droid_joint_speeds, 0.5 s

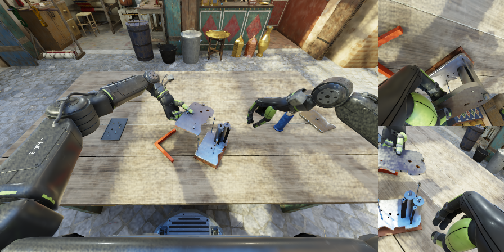R joints 52 71 -44 114 90 -64 16, 442 -249 183, -13 25 -96, 89 45 -1, 8, tips 15 35 124, 24 58 125, 6 59 125, -10 41 66, -21 39 59. L joints 81 18 -92 50 141 -88 87, 499 -10 163, -53 -85 2, 9 -3 100, 2, tips 16 -31 123, 24 -47 124, 6 -48 123, -10 -43 56, -22 -42 51. Torso joints 367. Base. Head 0 50. Camera 100 -2 571, 64 0 -77, 0 -100 0

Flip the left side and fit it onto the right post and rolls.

[0.00, 0.00, 0.00, 0.00, 0.00, 0.00, 0.00, 0.91, 0.000, 0.000, 0.000, 0.000, 0.000, 0.000, 0.000, 0.000, 0.000, 0.000, 0.000, 0.000, 0.000, 0.000, 0.000, -0.01, -0.01, 0.01, 0.10, -0.01, 0.08, 0.06, 1.00, 0.001, -0.002, 0.000, 0.000, 0.002, 0.000, 0.000, 0.000, 0.000, 0.000, 0.000, 0.000, 0.000, 0.000, 0.000, 0.000, 0.000, 0.000, 0.000, 0.00, 0.00]
